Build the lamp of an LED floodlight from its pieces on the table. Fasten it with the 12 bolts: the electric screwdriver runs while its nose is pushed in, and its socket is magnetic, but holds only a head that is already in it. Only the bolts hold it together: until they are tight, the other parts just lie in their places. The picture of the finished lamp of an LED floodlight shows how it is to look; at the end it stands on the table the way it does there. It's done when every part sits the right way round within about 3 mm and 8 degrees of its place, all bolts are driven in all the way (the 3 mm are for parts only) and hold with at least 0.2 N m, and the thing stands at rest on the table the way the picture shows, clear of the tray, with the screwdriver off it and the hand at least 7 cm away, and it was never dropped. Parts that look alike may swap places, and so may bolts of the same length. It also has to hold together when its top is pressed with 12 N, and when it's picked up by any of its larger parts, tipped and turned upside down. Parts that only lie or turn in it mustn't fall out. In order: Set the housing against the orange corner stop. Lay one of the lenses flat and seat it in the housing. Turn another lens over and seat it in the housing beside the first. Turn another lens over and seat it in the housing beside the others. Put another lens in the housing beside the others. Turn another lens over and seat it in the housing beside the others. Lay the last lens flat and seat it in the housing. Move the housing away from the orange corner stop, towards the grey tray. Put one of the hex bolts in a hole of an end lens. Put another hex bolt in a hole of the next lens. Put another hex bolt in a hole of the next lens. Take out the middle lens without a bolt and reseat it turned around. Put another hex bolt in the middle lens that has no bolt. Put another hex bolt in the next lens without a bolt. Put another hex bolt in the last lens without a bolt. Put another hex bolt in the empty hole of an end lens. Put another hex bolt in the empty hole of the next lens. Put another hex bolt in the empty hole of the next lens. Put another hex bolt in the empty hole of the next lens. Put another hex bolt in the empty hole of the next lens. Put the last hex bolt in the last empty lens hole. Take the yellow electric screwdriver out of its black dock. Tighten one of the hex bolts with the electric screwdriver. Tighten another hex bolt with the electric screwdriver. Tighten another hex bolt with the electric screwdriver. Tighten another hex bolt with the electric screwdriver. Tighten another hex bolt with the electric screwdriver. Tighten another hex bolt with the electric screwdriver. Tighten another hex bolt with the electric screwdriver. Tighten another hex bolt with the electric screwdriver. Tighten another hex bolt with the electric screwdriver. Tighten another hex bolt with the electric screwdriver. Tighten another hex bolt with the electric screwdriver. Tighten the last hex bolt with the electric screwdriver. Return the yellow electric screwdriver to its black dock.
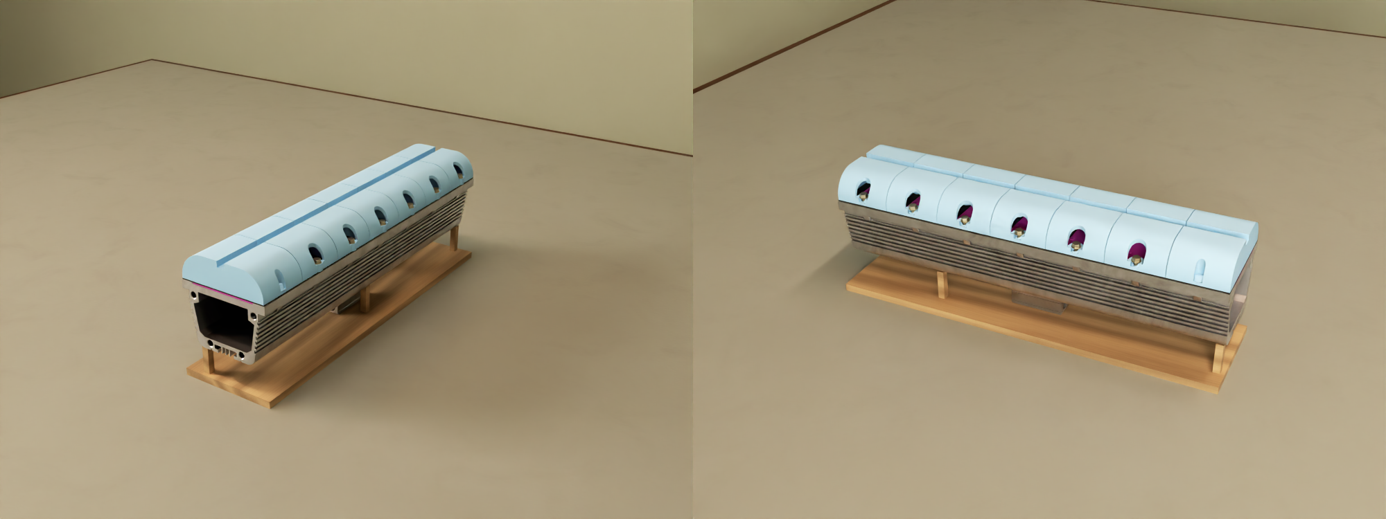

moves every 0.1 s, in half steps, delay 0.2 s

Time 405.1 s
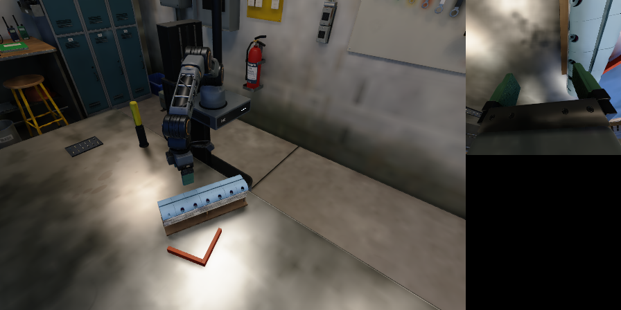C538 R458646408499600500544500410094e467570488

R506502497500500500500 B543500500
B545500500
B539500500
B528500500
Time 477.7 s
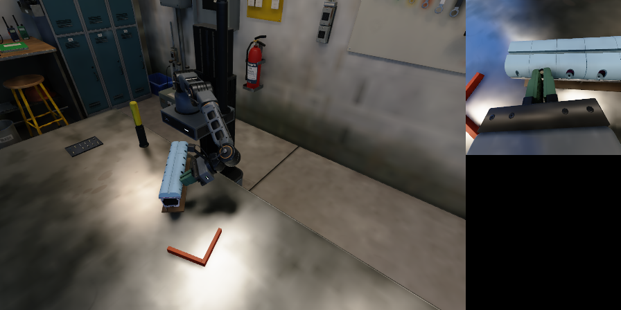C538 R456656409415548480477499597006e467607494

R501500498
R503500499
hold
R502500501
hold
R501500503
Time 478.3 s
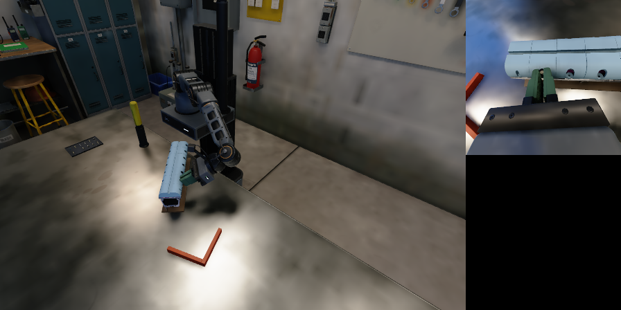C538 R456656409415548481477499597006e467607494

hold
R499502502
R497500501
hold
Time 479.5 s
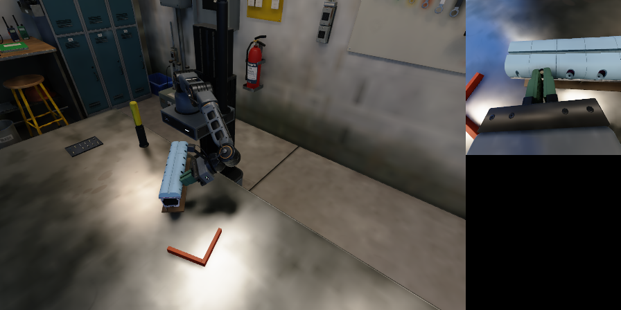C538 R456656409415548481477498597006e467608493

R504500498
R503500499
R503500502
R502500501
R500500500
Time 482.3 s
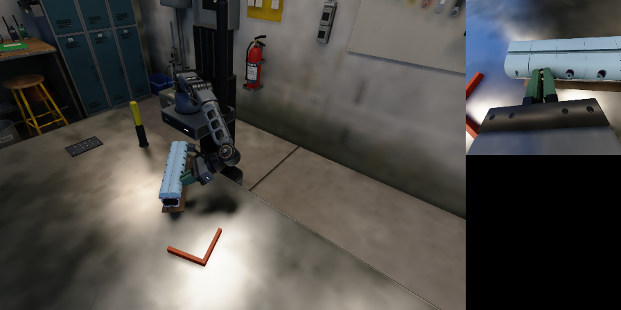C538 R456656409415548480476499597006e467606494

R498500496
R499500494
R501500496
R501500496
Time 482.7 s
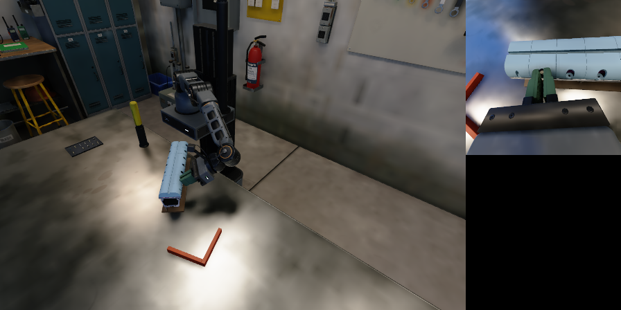C538 R456656409415548481477498597006e467608493

R502500497
R504500498
R506500499
R504500501
R503500502
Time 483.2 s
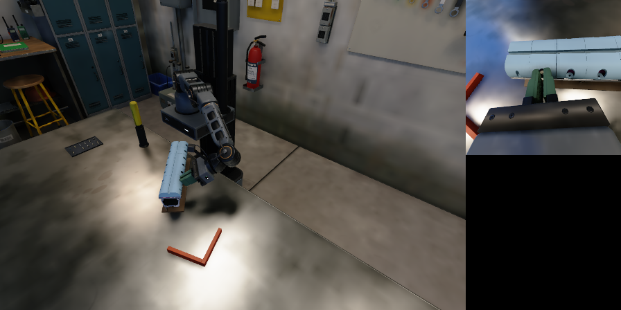C538 R456656409414548481477498597006e467608493

R502500501
R498502499
hold
hold
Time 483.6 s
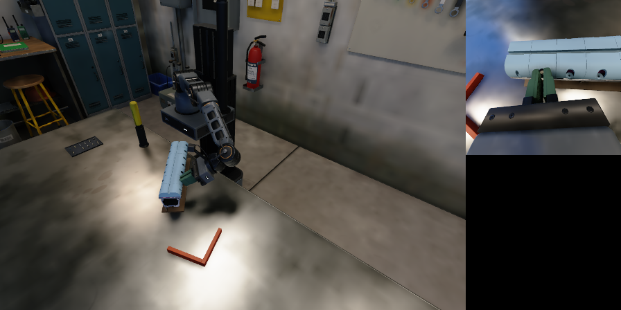C538 R456656409415548480477499597006e467607494

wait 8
R500502500
hold
R501502498
hold
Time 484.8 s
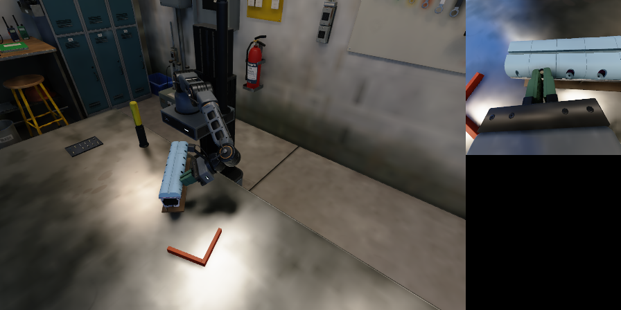C538 R456656409415548480477499597006e467607494

R499502497
hold
R497502501
hold
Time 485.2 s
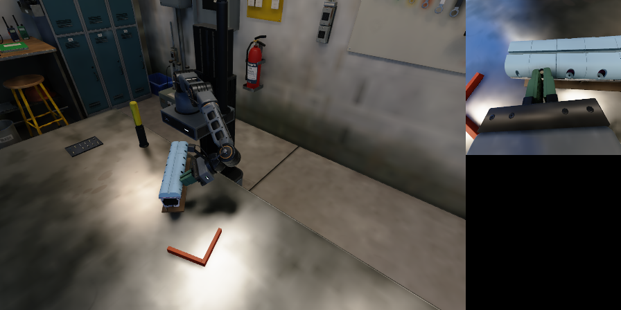C538 R456656409415548481477499597006e467608493

hold
R499504502
R501502503
hold
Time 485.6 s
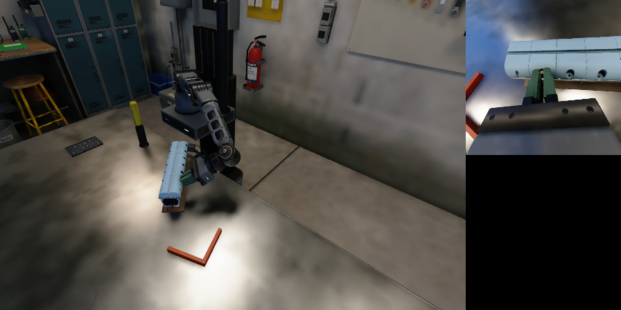C538 R456656409415548480477499597006e467607494

R502502501
R504504501
hold
R504502498
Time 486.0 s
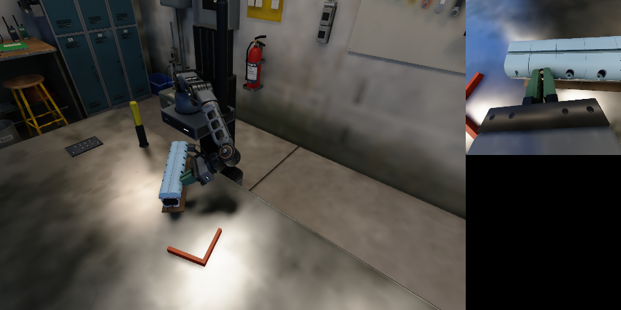C538 R456656409415548480477499597006e467607494

R505502496
R505502496
R505502496
hold
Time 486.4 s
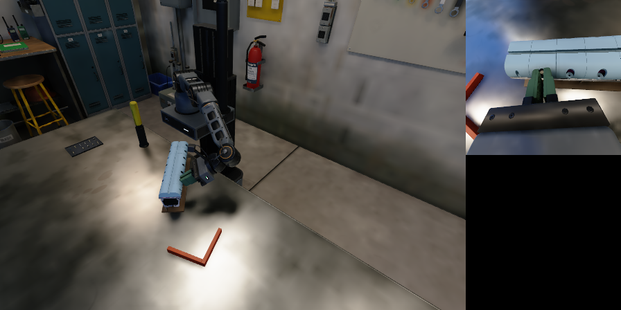C538 R456656409414548481478499597006e467608493

R502502497498500499500
R500502500498502499500
R499502502501504498500
R498502503501504498500
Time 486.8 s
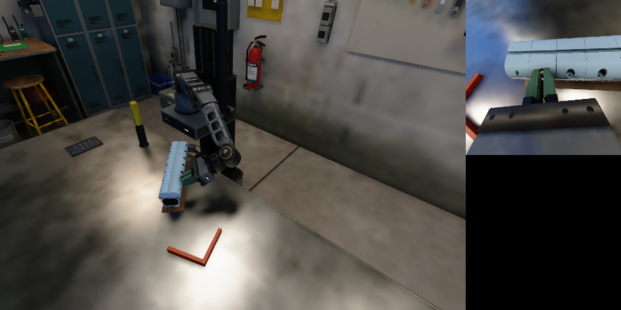C538 R456656409414548482478499598006e467609493

hold
hold
hold
R500502500500498500500
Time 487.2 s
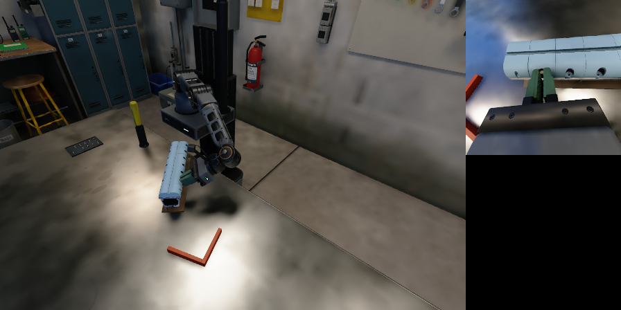C538 R456656409414548483480499598006e467610493

R500504500
R500504500500498500500
R500504500500498500500
hold
R499502497501498498500
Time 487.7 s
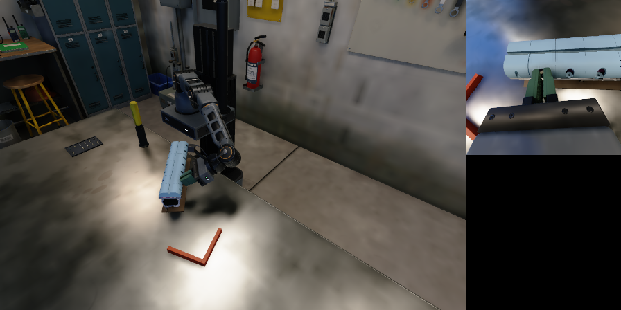C538 R456656409414548482479499598006e467609493

R494502501
R492502504
R494502506
R500500500500500500500
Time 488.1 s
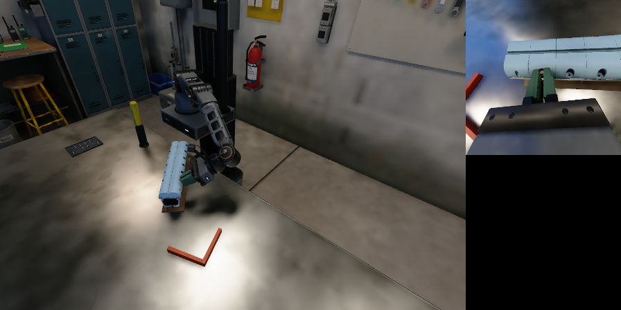C538 R456656409415548481477499597006e467606494

hold
hold
hold
hold
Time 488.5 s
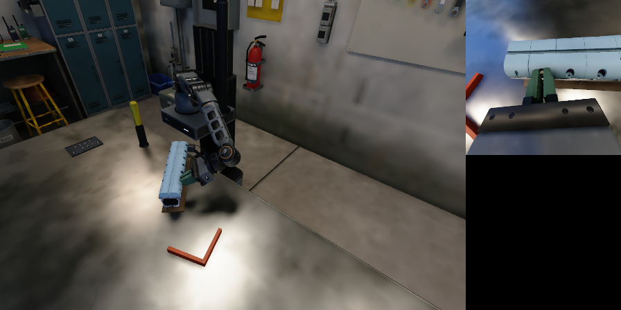C538 R456656409415548481477499597006e467607494

R497500501
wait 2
R497500501500500500514
R497500501500500500505
hold
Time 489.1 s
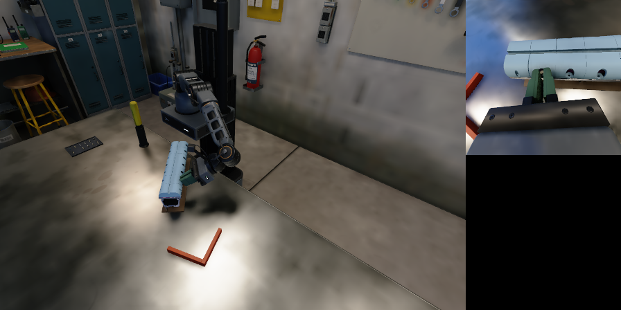C538 R456656409415548481477499597006e467607494

hold
hold
hold
hold
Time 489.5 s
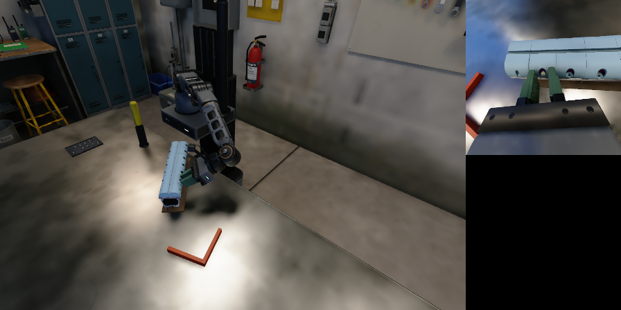C538 R456656410415548481477499597012e467607494

hold
hold
hold
hold
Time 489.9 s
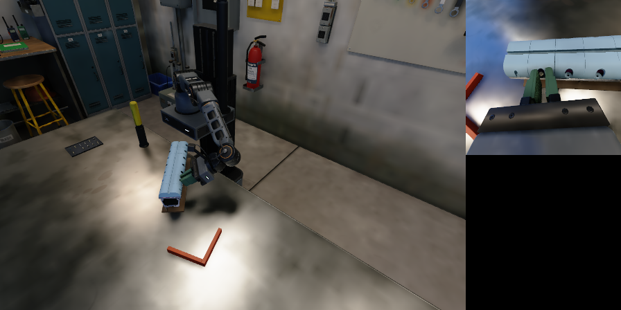C538 R456656410415548481477499597011e467607494

hold
hold
hold
hold
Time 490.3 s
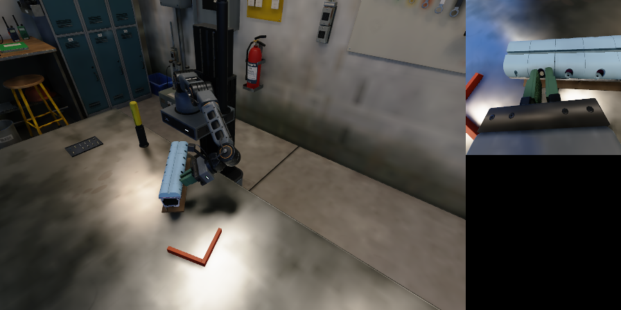C538 R456656410415548481478499597011e467607494

hold
hold
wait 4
R498500499
R501492498
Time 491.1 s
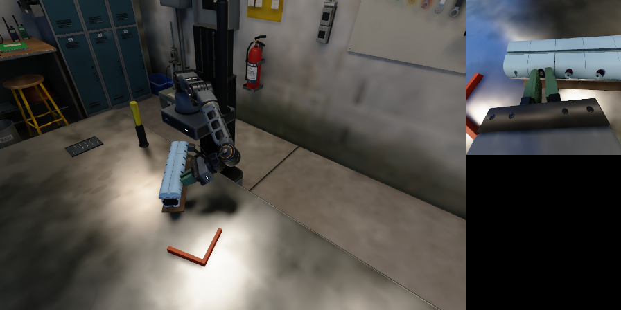C538 R456656410415548481478499597011e467607494

R504480501499500497500
R493466514501504491500
R476460532502508482500
R458452544503510473500
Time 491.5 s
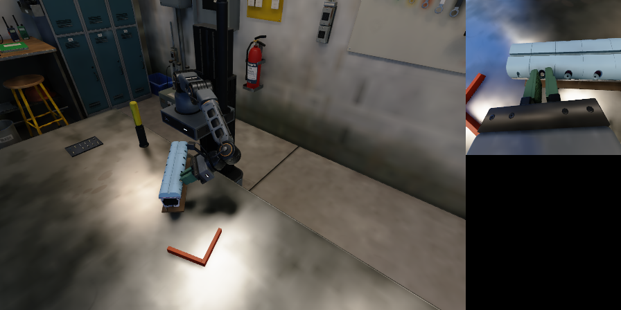C538 R455652411416551482479499598011e466602494

R449450552504512469500
R445452557505514467500
R445454562505516467500
R442460562503516466500
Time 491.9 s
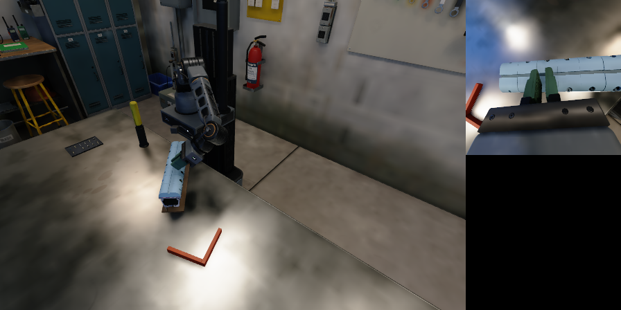C538 R445642422428568490487500599011e457578502

R441466564502516468500
R437470566502518468500
R436474568501518469500
R437480566499518473500
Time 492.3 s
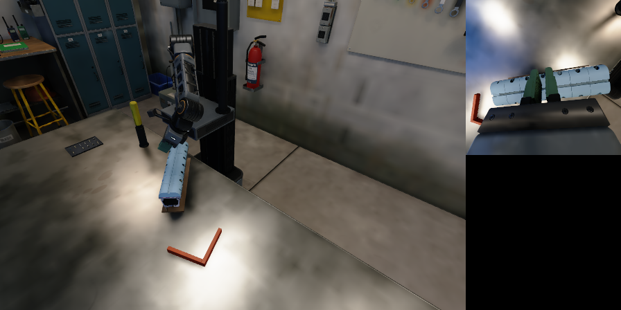C538 R432634436446584499499501600011e445561514

R435484565498518474500
R434488564498518477500
R431492564499520480500
R429498563498522482500
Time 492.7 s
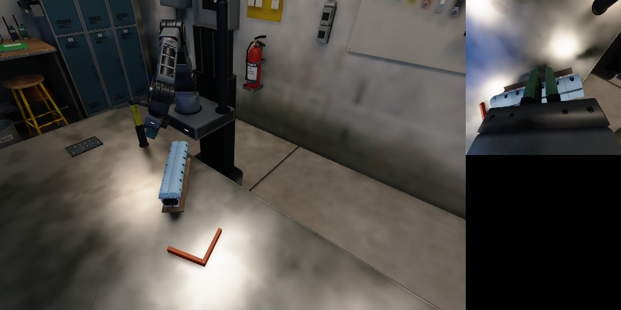C538 R417631451464593503512501599011e436551527

R426502561497522486500
R424508557499522490500
R426514554500520493500
R422520552499522494500
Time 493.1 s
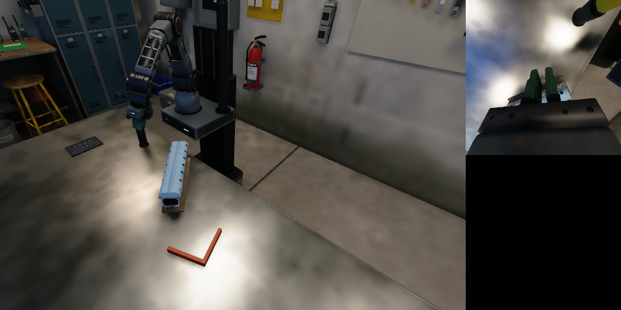C538 R401631464476597507529501596011e430548536

R420526548499522497500
R419534542498520499500
R421538536500520500500
R420540533500520500500
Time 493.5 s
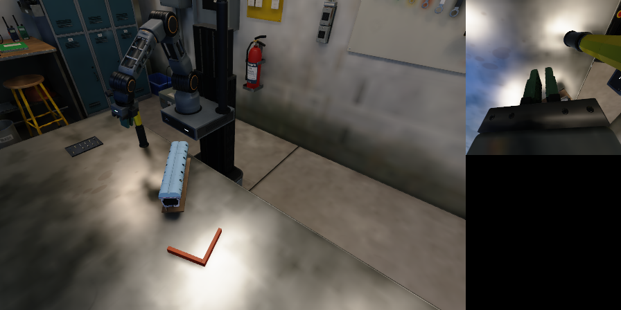C538 R383637475481598509544501590011e424548538

R419544532500518500500
R417548531500518500500
R419550528498516499500
R421554525498516499500
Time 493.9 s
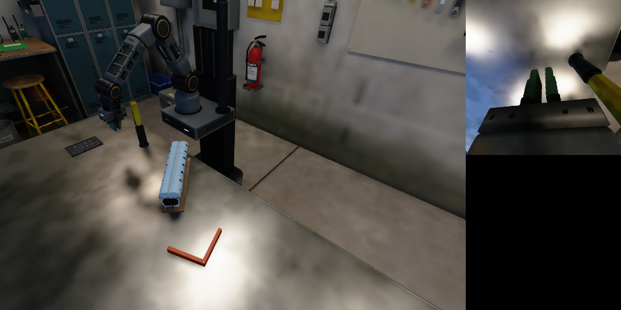C538 R365647482483598512557500582011e414552534

R425558522498516499500
R431562521497514498500
R433566521497512498500
R439562519496512499500
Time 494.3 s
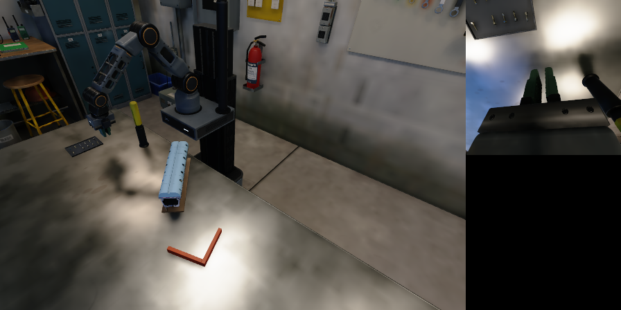C538 R348660488487598512566500575011e402559530

R446558517496510499500
R461542512497508498500
R474526507
R488512504
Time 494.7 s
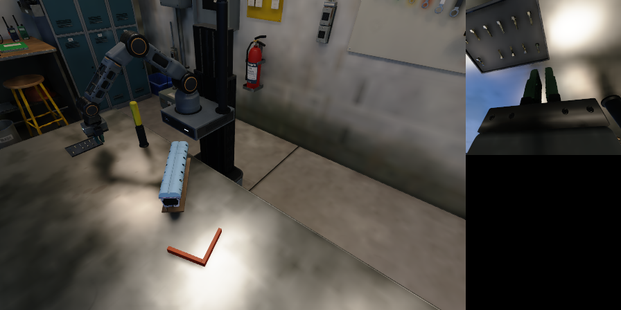C538 R337672492490599510572500570011e391568528

hold
R500500500
hold
hold
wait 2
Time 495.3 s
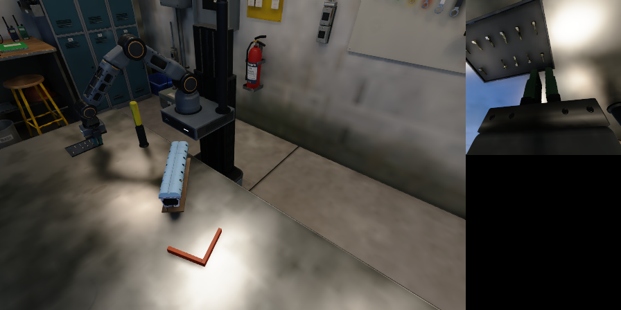C538 R335674492490599510572501569011e390569528

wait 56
R499500502499502497500
R498500503496502495500
R497500505492502487500
R497500505487502479500
R494502506483504475500
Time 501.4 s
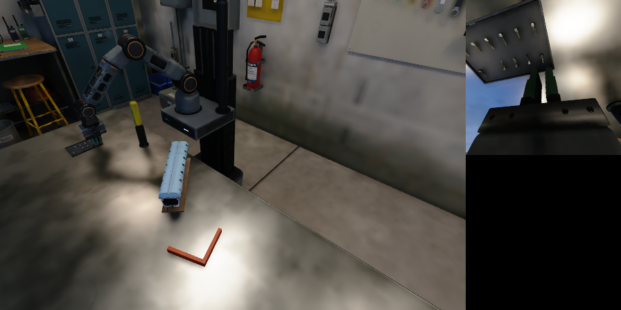C538 R335674493495600507573499569011e389570529

R493502507483504472500
R493500510482502469500
R494498508482502469500
R494498506483504475500
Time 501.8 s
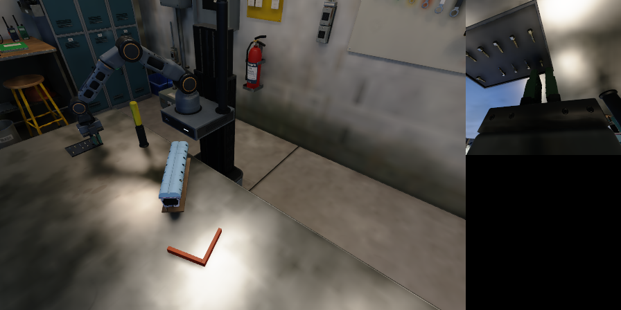C538 R333674495516599494573492567011e383573532

R495500504487504479500
R497502505492502487500
R498508503
R500510500498500499500
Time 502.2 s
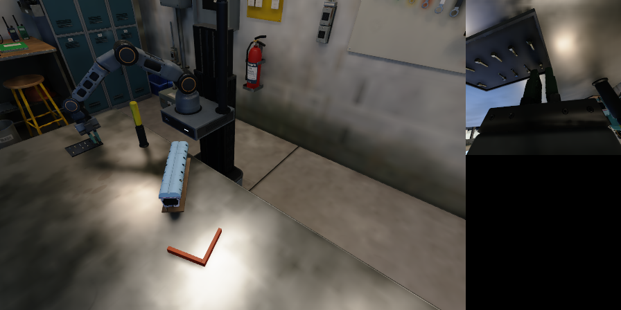C538 R332674496531594484573487567011e378578535

R500512500
hold
R500502500
R500500500500500500489
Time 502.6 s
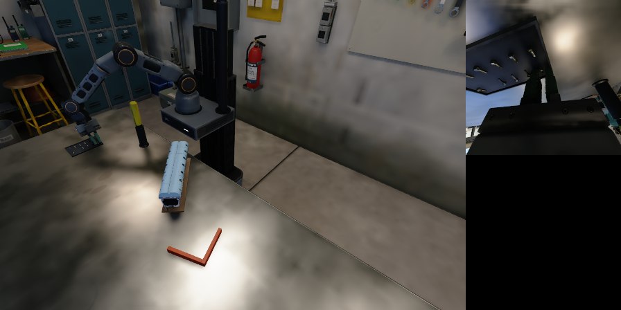C538 R332676496532593483573487567011e377579535

hold
hold
hold
hold
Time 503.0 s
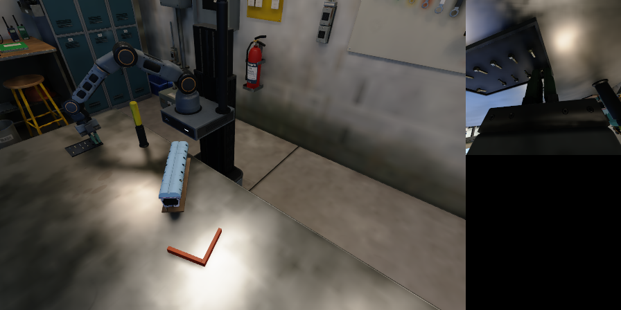C538 R332676496532593483573487567006e377579535

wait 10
R503494499
R504482498
R513468492503496502500
R527456484506492506500
R541442474509490511500
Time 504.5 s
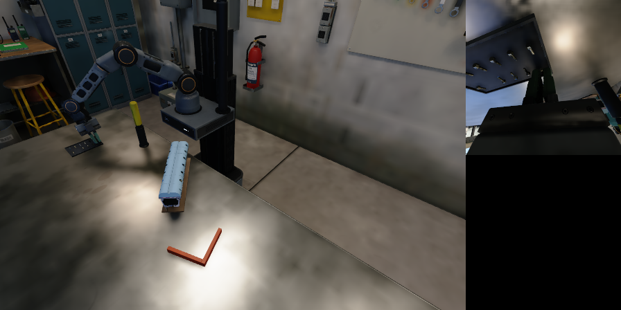C538 R333673496532593484573487567006e379576535

R552432469511488512500
R557430466513486513500
R560432463512484515500
R564438461512484515500
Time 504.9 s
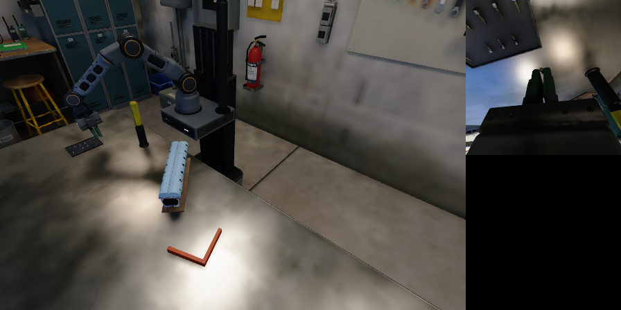C538 R343660490524597493568488572006e391565533

R565442459513484516500
R567448458512484518500
R569452457512484518500
R572456457512482518500
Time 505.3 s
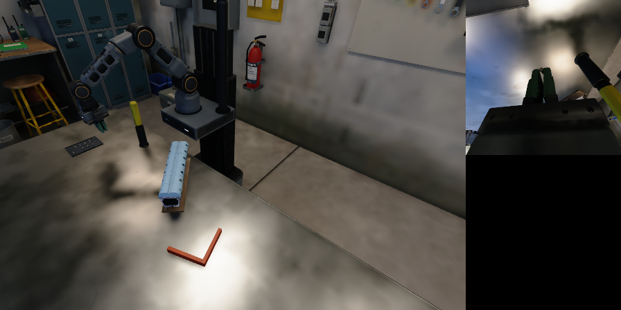C538 R357646481512599505561489579006e405556532

R573458455513482521500
R575464456512482522500
R576468454510482521500
R577470453510482521500
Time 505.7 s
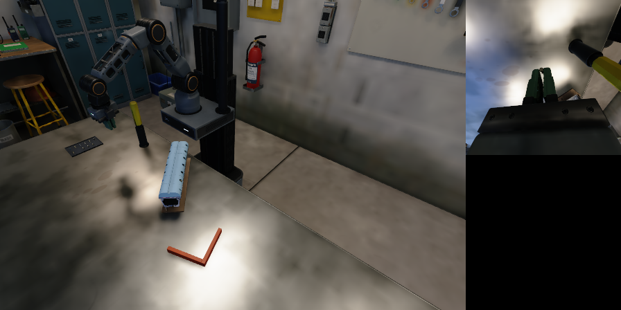C538 R373637471495599514551490585006e417553530

R580472452509482523500
R581478451508480524500
R582486449508480524500
R579492449508482524500
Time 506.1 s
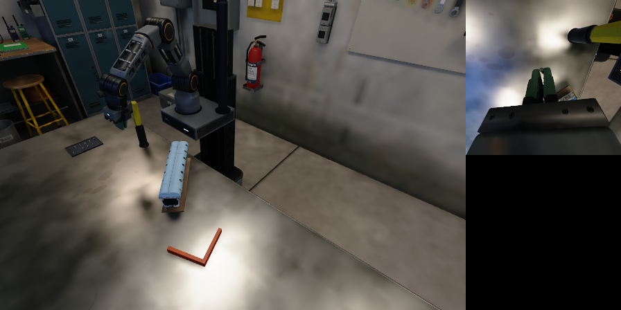C538 R391630461475595519540492591006e427553526

R578496451507482526500
R581500451507482526500
R582504449505482525500
R581510451502482526500
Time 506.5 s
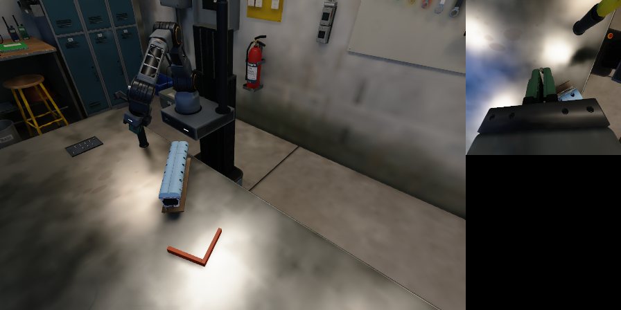C538 R409628449454587519528494596006e436557518

R581516451502480526500
R580522452502480526500
R577526453502482526500
R574532453501484524500
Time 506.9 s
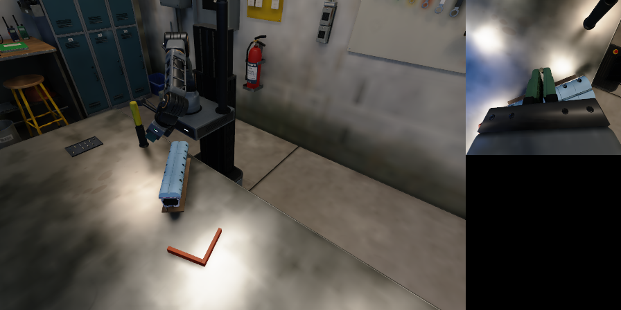C538 R427631438435575514515495599006e447566509

R574540453501484524500
R570550456499484523500
R565556459497484522500
R557556466498486521500
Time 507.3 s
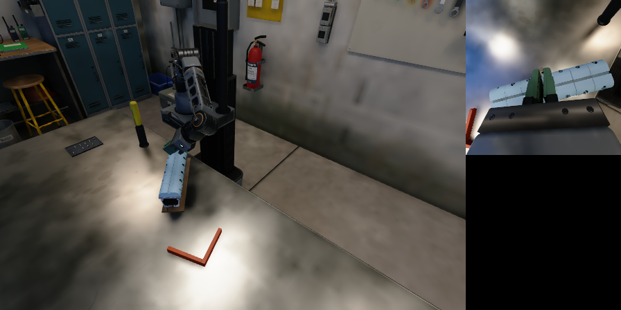C538 R444638428421561506504496600006e459582500

R548552472499488516500
R527542482499492509500
R504532491499496504500
R495520497
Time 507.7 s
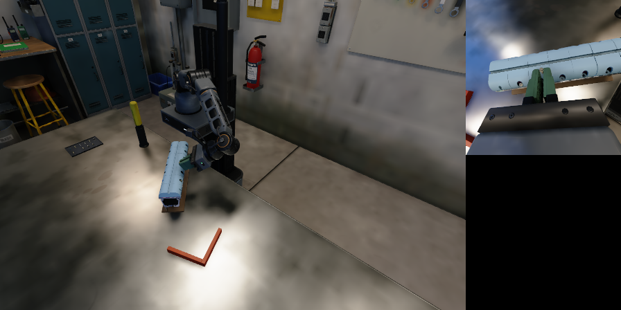C538 R456650421413550497495497600006e467599496

hold
hold
hold
hold
